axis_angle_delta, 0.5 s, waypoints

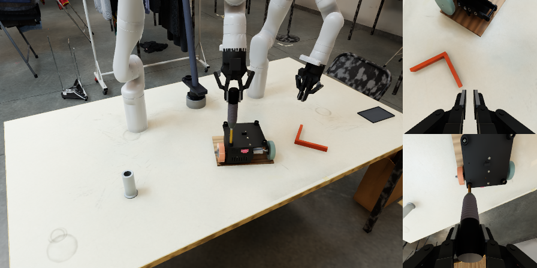R 463 -104 305, 31 -15 -94, 50 87 3, 33. L 381 321 155, 6 -33 -94, -99 -17 0, 12. Camera 1190 -627 787, -71 39 -59, 48 88 1

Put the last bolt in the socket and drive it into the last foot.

right position: 0.0 0.0 -0.5; rotation: 0.24 0.56 -0.79 0.3; gripper: 2.4
left position: 0.0 0.0 0.0
